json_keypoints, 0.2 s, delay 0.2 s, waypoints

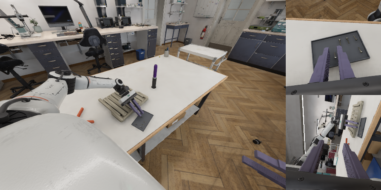R 433 -177 980, 0 100 0, 1 0 -100, 46. L 445 318 798, 1 -76 -65, -100 -2 0, 18. Base. Head 38 42. Camera 135 52 1346, 58 46 -67, 62 -78 0
{"right": {"points": [432.9, -296.8, 979.7, 432.6, -176.8, 1012.6, 432.9, -176.8, 946.5]}, "left": {"points": [443.2, 409.5, 876.3, 425.8, 317.9, 798.4, 463.9, 318.6, 798.5]}, "base": [0.0, 0.0, 0.000], "head": [0.670, 0.736]}

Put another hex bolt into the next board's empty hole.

{"right": {"points": [434.1, -295.7, 980.0, 432.7, -175.7, 1013.0, 433.3, -175.7, 947.0]}, "left": {"points": [443.1, 409.8, 870.4, 427.7, 318.3, 792.4, 461.9, 319.0, 792.4]}, "head": [0.673, 0.736]}
